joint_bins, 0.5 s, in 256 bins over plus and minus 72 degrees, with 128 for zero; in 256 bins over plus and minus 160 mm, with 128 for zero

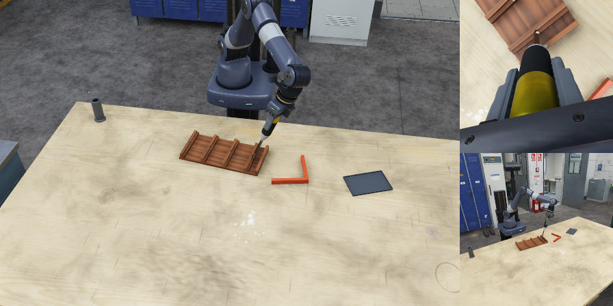R joints -32 45 58 -15 91 153, 519 223 194, -5 -34 -94, -87 47 -13, 35. Torso joints 430. Base. Camera 1847 368 1256, -73 -16 -67, -20 98 -2

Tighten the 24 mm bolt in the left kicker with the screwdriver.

143 108 147 152 107 111 0 128 128 128 128
